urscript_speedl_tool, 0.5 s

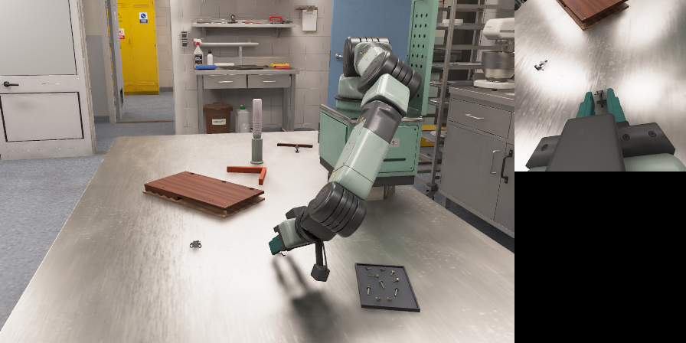R 53 422 862, -38 63 68, 88 0 48, 26. Camera 443, 0 29 96, 100 0 0

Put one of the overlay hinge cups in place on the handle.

speedl(in_tool([0.001, 0.000, -0.001, 0.00, 0.00, 0.00]), a=5)
rq_move(222)
